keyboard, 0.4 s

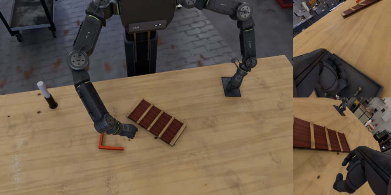R -81 1091 498, 0 100 1, 98 0 19, 12, tips 14 22 90, 14 56 92, 5 36 62, -8 34 55, -18 33 50. L 513 1200 871, -25 96 11, 39 0 92, 0, tips 15 -32 89, 16 -43 91, 5 -37 57, -9 -35 51, -18 -34 45. Base. Camera 1200, 1 84 55, 100 -1 0

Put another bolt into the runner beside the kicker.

L> r8
